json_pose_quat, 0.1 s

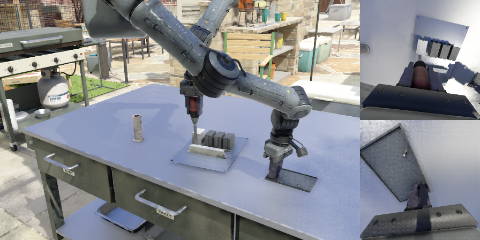R 496 -182 16, -7 7 -100, -74 -67 0, 4. L 237 65 159, 3 6 -100, 91 -42 0, 34. Base. Camera 212 -1180 601, -2 93 -36, 100 1 -3
{"right": {"position": [0.496, -0.182, 0.016], "rotation": [0.019, -0.912, 0.406, 0.046], "gripper": 0.004}, "left": {"position": [0.237, 0.065, 0.159], "rotation": [0.019, -0.842, -0.538, -0.030], "gripper": 0.034}, "base": [0.000, 0.000, 0.000]}

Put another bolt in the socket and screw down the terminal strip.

{"right": {"position": [0.493, -0.182, 0.014], "rotation": [0.012, -0.913, 0.407, 0.027], "gripper": 0.000}, "left": {"position": [0.237, 0.065, 0.157], "rotation": [0.021, -0.842, -0.539, -0.030], "gripper": 0.010}}
